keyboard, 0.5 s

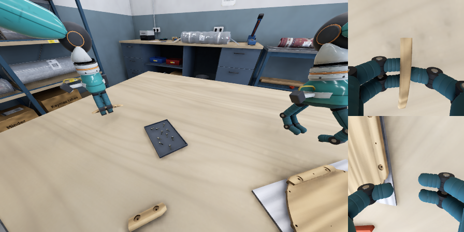R 359 226 216, 10 95 -30, -21 31 93, 30, tips 0 -24 130, 12 23 131, -12 23 131. L -263 249 373, 0 100 0, -64 0 77, 2, tips 0 11 128, 12 -8 130, -12 -8 130. Base. Head 26 36. Camera 292, 0 59 81, 100 0 0

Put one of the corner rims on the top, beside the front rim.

R> a19 r5 s10 i3 q4 j6 L> d27 r2 s14 k2 q13 l2 x2 index 0 1 -1
